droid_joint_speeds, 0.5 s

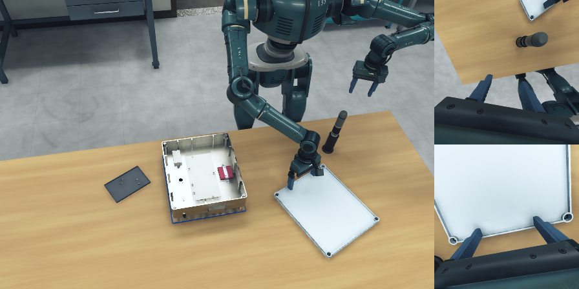R joints 63 10 -93 60 -115 64 -147, 530 -38 783, 12 5 -99, 39 -92 0, 110. L joints 77 62 -77 134 87 -95 47, 324 215 1022, 0 0 -100, -42 -91 0, 60. Torso joints 461. Base. Camera 1215 -565 1978, -60 15 -79, 20 98 4

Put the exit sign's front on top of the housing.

[-0.02, 0.35, -0.08, 0.55, -0.10, -0.01, 0.07, 0.00, 0.00, 0.00, 0.00, 0.00, 0.00, 0.00, 0.00, 0.45, 0.000, 0.000, 0.000, 0.000]
